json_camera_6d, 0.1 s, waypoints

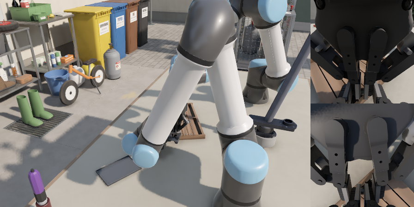R 90 117 1146, 0 89 46, -75 -31 58, 5. L 80 128 1136, 58 -5 81, 79 28 -55, 31. Camera 1454, -2 -88 -47
{"right": {"position": [0.090, 0.117, 1.146], "rotation": [-0.657, 0.349, -0.668, -0.754, -0.307, 0.580], "gripper": 0.005}, "left": {"position": [0.080, 0.128, 1.136], "rotation": [0.198, -0.959, -0.205, 0.788, 0.280, -0.549], "gripper": 0.031}}

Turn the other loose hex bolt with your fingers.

{"right": {"position": [0.094, 0.135, 1.158], "rotation": [-0.653, 0.359, -0.667, -0.757, -0.300, 0.580], "gripper": 0.000}, "left": {"position": [0.079, 0.127, 1.136], "rotation": [0.197, -0.958, -0.206, 0.784, 0.280, -0.553], "gripper": 0.000}}
